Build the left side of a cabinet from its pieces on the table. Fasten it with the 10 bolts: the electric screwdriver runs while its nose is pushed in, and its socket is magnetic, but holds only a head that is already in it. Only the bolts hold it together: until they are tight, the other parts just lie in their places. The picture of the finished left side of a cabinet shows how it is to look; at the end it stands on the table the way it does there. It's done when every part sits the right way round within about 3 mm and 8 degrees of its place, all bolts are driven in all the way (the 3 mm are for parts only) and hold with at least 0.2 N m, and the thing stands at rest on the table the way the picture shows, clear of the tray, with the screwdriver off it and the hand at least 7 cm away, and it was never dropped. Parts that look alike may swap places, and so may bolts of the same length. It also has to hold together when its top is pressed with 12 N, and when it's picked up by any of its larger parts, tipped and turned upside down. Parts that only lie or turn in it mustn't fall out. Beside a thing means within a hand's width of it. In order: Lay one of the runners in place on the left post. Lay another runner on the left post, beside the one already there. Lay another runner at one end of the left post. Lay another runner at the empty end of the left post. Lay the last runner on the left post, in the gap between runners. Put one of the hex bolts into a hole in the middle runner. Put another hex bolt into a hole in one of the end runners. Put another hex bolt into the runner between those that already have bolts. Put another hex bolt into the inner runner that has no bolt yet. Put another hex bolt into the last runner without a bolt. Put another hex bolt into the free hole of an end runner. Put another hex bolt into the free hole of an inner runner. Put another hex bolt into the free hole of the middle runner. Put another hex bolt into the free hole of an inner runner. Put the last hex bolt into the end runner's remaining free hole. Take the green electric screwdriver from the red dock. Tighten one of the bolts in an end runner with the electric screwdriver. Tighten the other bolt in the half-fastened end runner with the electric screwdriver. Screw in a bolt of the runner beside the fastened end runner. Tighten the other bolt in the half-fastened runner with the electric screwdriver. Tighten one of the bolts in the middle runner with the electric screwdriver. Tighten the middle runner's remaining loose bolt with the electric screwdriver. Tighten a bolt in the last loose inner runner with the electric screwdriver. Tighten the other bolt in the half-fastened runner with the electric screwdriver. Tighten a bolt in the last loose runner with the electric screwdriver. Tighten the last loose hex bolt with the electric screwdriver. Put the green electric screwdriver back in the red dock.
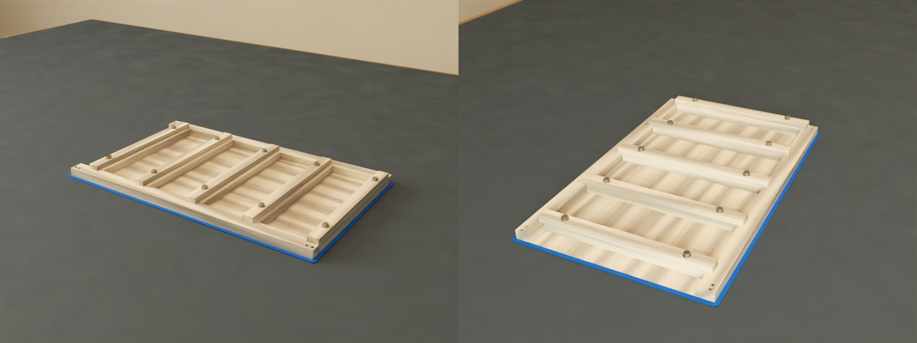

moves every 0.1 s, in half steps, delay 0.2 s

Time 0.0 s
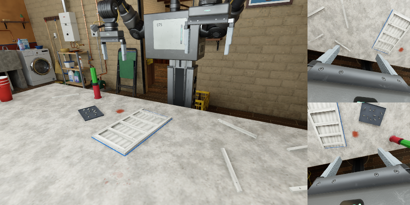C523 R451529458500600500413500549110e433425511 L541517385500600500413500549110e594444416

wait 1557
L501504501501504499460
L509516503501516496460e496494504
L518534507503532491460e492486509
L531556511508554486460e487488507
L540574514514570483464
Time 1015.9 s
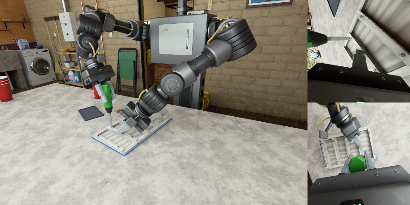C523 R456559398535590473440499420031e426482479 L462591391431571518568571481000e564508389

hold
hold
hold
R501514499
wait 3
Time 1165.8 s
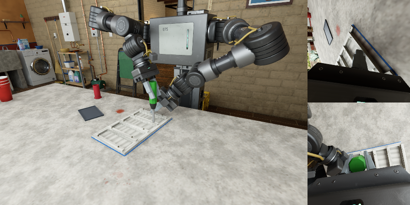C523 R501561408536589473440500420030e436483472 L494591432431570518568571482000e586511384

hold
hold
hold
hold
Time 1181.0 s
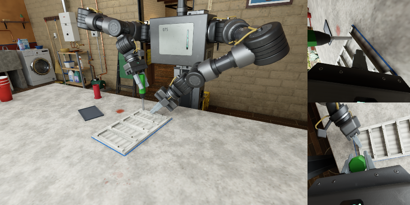C523 R488561440536589473440500420030e413482492 L494591433431570518568571482000e586511384

hold
hold
hold
hold
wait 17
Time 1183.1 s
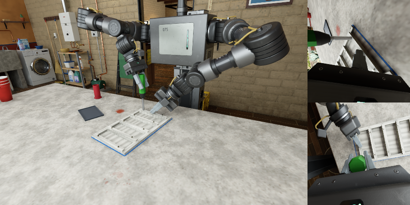C523 R488561440536589473440500420030e413482492 L494591433431570518568571482000e586511384

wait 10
R499506499
R499502499
R497496500
R499492501
R499486501 L497502500
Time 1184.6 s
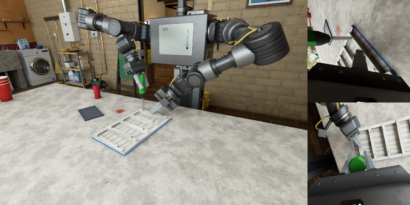C523 R488561440536589473440500420030e413481492 L494591433431570518568571482000e586511384

R501480499 L497494497
R504474496 L487484485
R513476493e511476494 L477476469
R521480484 L462478448
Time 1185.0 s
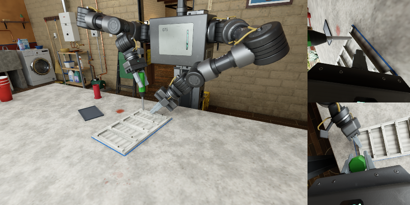C523 R487558440536589473440500420030e413480492 L494590432432571519568571482000e586510384

R530486476 L446486430
R542492466 L437496418
R553494457 L434498410
R559498454 L442502420
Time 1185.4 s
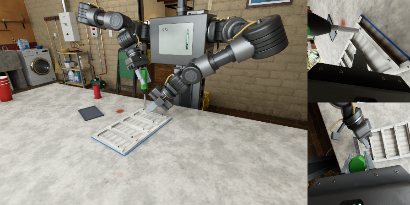C523 R491555437536589473440500420030e417476489 L487587423432571519568571482000e583506384

R559500457e555498453 L452510435e463504506
R554500463 L469520461
R548496466 L484524479
R538496473 L497522494
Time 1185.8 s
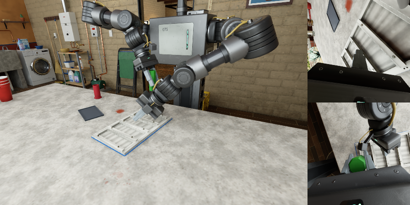C523 R502554428536589473440500420030e427476480 L475587407432571519568571482000e576506385

R531498480 L501514499
R518498490 L501508499
hold
hold
